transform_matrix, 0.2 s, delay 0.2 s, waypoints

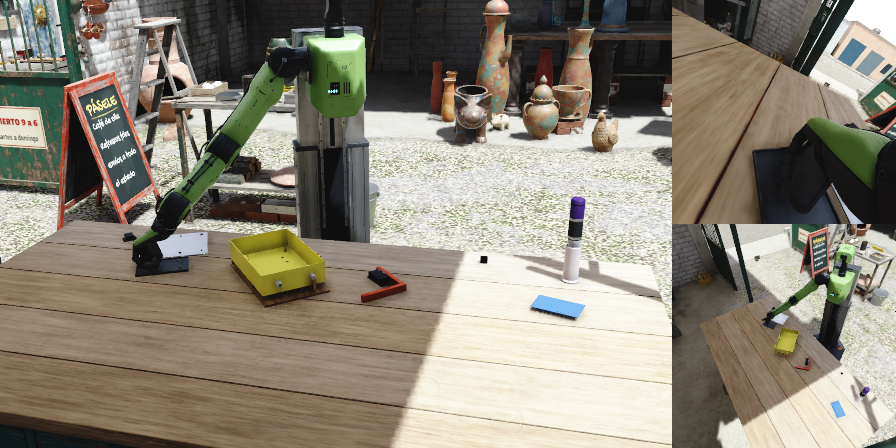R 413 -621 757, 11 -3 -99, -59 -81 -4, 0, tips 18 41 105, 20 54 106, 7 45 63, -10 43 56. Base. Camera 2278 -362 1590, -92 14 -37, 17 99 -3
matrix: 0.798 -0.592 0.113 0.413 -0.592 -0.805 -0.034 -0.621 0.111 -0.040 -0.993 0.757; gripper: 0.000; thumb: 0.018 0.041 0.105; index: 0.020 0.054 0.106; middle: 0.007 0.045 0.063; ring: -0.010 0.043 0.056
base: 0.000 0.000 0.000

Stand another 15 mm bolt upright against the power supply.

matrix: 0.799 -0.590 0.112 0.413 -0.591 -0.806 -0.031 -0.621 0.109 -0.041 -0.993 0.758; thumb: 0.018 0.044 0.103; index: 0.019 0.051 0.106; middle: 0.007 0.044 0.064; ring: -0.010 0.042 0.057
